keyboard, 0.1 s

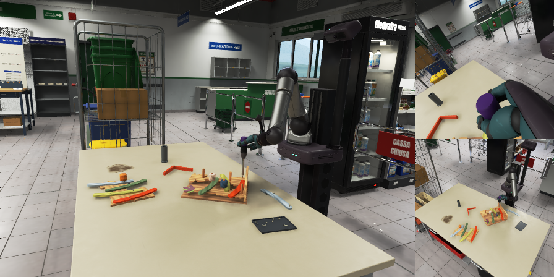R 174 346 1430, -81 47 34, 39 1 92, 2, tips 16 41 122, 23 59 124, 6 59 124, -10 43 56, -22 42 51. Base. Camera 573, 1 22 98, 100 -3 0

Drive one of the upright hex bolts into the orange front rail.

> x2 middle 1 0 1
